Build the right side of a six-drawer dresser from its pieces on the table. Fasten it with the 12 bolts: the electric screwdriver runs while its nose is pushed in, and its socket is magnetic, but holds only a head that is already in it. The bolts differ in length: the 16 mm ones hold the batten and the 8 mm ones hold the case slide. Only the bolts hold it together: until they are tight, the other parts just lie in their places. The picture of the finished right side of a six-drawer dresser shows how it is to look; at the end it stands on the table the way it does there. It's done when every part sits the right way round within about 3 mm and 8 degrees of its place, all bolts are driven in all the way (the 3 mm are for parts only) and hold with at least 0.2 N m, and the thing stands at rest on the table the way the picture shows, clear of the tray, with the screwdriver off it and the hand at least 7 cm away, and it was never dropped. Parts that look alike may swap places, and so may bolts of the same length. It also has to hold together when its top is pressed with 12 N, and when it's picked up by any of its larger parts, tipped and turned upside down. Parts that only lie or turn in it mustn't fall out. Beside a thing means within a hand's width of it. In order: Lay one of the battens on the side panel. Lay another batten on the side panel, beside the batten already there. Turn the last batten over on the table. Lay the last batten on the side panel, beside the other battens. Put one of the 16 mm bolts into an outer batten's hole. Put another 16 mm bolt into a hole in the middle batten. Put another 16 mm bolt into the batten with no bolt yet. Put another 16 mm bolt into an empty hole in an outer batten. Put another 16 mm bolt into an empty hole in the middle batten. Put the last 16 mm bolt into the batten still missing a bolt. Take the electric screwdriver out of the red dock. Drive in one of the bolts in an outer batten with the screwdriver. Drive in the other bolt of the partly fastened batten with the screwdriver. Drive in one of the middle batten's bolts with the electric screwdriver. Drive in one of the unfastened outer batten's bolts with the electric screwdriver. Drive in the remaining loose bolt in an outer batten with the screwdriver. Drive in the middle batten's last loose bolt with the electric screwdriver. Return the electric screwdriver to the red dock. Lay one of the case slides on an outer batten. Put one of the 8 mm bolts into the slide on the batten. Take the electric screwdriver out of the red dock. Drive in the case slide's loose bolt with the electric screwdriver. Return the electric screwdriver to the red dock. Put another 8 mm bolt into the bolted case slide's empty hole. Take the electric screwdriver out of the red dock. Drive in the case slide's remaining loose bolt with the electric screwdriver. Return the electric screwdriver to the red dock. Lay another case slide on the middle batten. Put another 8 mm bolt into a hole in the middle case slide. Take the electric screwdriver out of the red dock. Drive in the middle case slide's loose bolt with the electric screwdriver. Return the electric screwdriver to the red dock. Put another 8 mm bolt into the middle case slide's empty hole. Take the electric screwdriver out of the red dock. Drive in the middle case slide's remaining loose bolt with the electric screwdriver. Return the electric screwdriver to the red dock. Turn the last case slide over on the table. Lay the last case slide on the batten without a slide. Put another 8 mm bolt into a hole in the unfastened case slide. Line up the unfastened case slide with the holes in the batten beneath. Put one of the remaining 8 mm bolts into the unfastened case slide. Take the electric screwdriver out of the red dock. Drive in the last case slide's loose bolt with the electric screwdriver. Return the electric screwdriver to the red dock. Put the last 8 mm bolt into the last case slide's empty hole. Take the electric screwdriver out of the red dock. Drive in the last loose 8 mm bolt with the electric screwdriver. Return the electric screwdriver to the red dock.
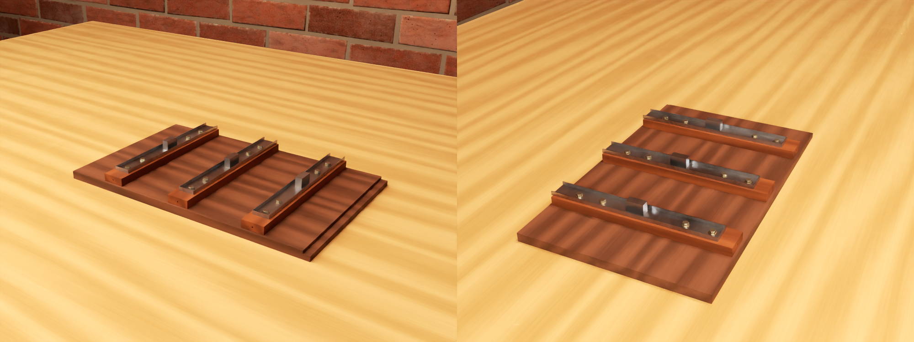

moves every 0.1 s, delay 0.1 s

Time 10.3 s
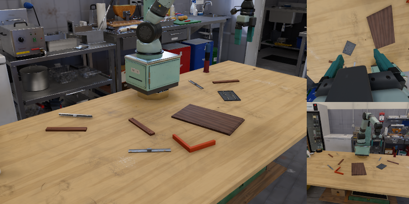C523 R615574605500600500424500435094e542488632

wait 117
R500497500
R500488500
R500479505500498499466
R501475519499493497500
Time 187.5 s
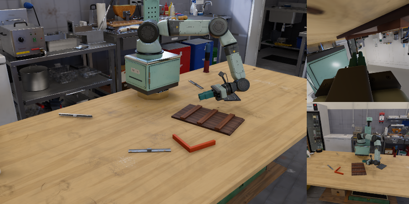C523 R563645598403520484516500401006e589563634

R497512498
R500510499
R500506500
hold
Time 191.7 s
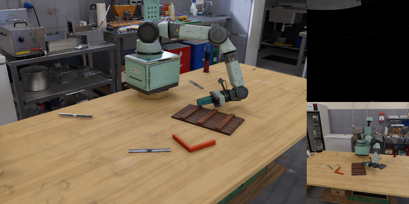C523 R562652598403518484516500401006e588570633

R500501500
hold
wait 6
R500501500
hold
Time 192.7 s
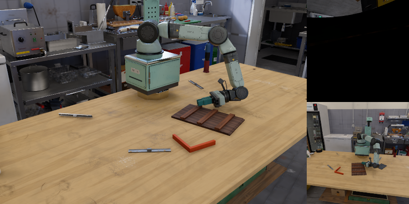C523 R562652598403518484516500401006e588570633

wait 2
R500501500
hold
R500501500
hold
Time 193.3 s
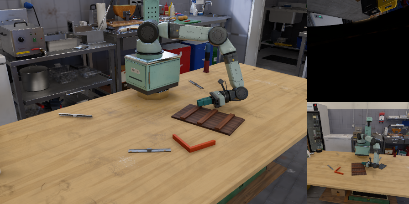C523 R562652598403518484516500401006e588571633

R500501500
hold
hold
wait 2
Re495495476
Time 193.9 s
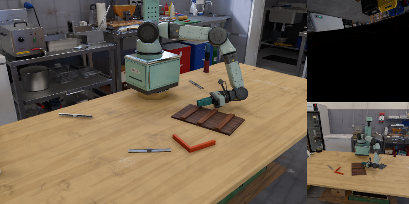C523 R562653598403518484516500401006e588571633

R500500500500500500514
R501499500500500500510
R500500500
hold
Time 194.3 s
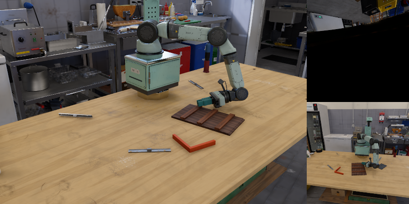C523 R562653598403518484516500401016e587569627

hold
hold
hold
hold
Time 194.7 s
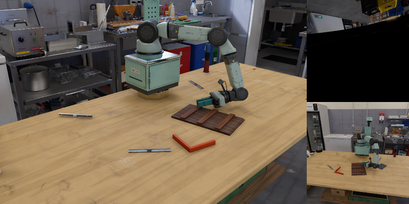C523 R562653598403518484516500401016e587570627

hold
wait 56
R501493501
R502483502500500499510
R510480508499500495500
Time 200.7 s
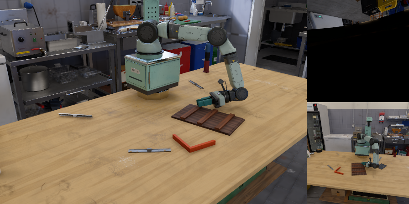C523 R562650598403518484516500401016e587566627

R522482518498499488500
R532488528497499484500
R537497533498500483500
R540502536499500484500
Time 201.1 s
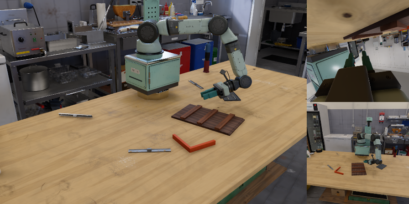C523 R573644607408535482517494402026e588553634

R539504536501501485500
R538505537502503486500
R538504538503504488500
R537504538503504490500
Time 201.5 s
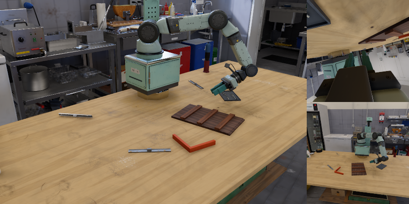C523 R590646623418555485513492401026e588550641

R537505539504504491500
R534507539504504493500
R528510536504503495500
R521513531504503496500
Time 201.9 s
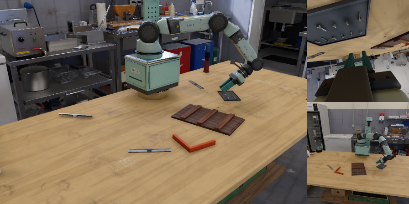C523 R605648640424565493506497400026e589557646

R513514521
R507514512501502499500
R502512505
R500507501
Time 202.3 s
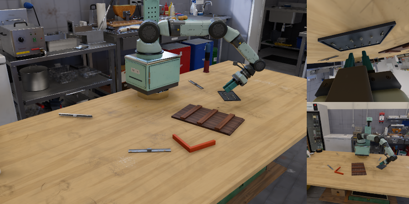C523 R610654648426567497503499400026e590564648

R500503500
hold
hold
hold
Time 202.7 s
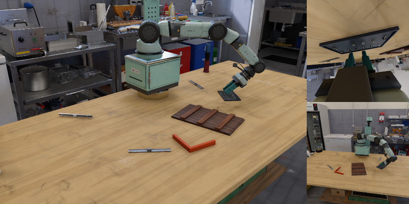C523 R610655648426567497503499400026e590565648

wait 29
R500500500500500500486
hold
hold
hold
R500501501
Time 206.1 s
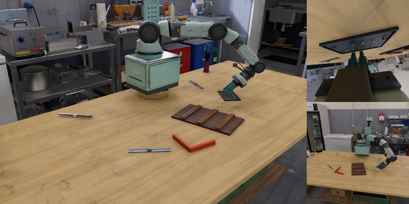C523 R610655648426567497503499400012e590565648

R499504502
R499507502501500500500
R499507501
R500505500
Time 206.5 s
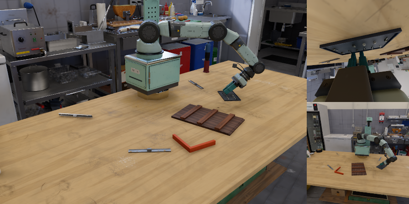C523 R610657649426567498503500400012e590567648

hold
R500501500
hold
hold
R500500500500500500488
